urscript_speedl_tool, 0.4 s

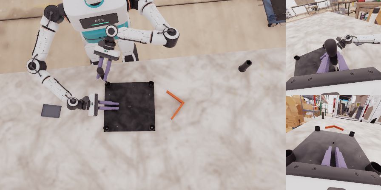R -167 1347 298, 93 36 2, 3 0 -100, 17. L -233 1172 421, -27 56 -78, -94 1 33, 29. Base. Camera 1375, -1 96 26, 100 1 0

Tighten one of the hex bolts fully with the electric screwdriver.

speedl(in_tool([0.000, 0.000, 0.000, 0.00, 0.00, 0.00]), a=5) # right
rq_move(222) # right
speedl(in_tool([0.000, 0.000, 0.000, 0.00, 0.00, 0.00]), a=5) # left
rq_move(255) # left
set_base([0.000, 0.000, 0.000])
